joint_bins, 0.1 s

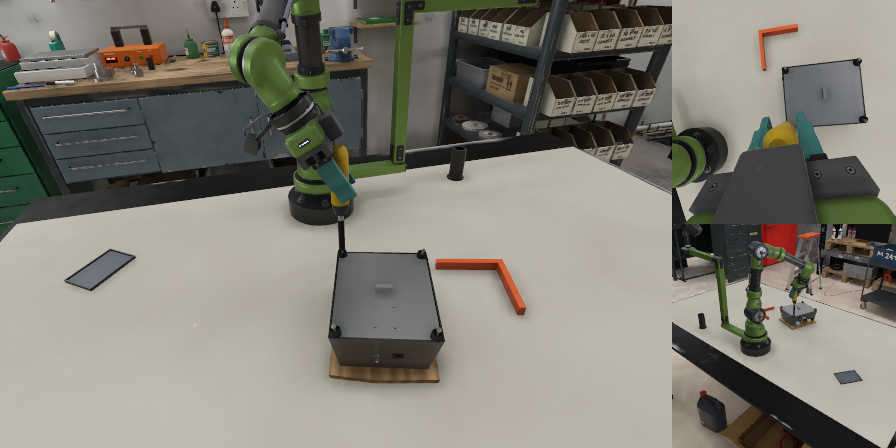R joints 15 -1 -7 116 6 86 -136, 317 -10 228, 11 49 -86, 98 -21 0, 35. Camera 825 -128 505, -82 16 -56, 22 97 -4

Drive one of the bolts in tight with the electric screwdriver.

128 128 128 128 128 128 128 0
